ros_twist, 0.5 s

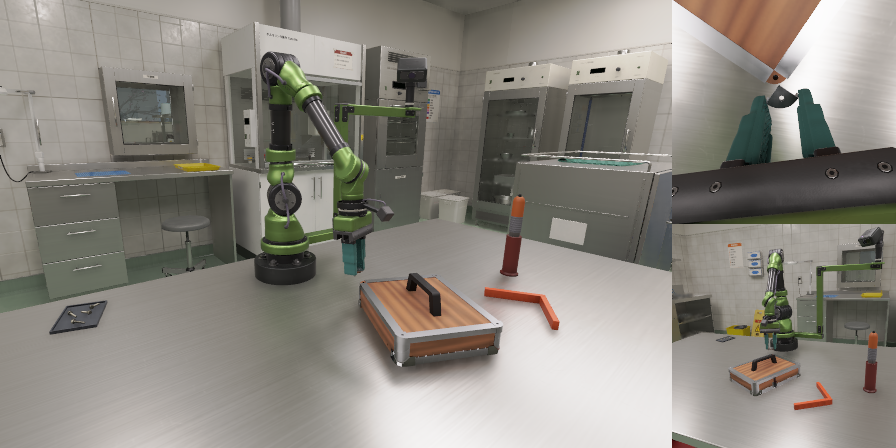R 248 37 87, 7 2 -100, 35 -94 1, 28. Camera 826 -476 386, -76 60 -25, 62 79 1

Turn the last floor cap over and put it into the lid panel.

twist: {linear: {x: 0.004, y: 0.007, z: -0.019}, angular: {x: 0.01, y: -0.01, z: -0.01}}
gripper: {position: 0.026}
